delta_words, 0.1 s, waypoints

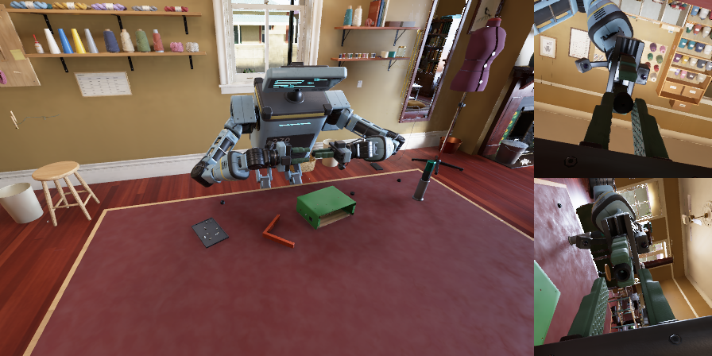R 159 412 881, 98 1 20, 1 -100 -1, 34. L 203 412 891, -98 0 -20, 20 0 -98, 20. Base. Camera 688, 0 51 86, 100 0 0

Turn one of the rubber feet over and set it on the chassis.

R right 18 away 6 tipaway 0 L left 1 down 1 close 3 B500501500
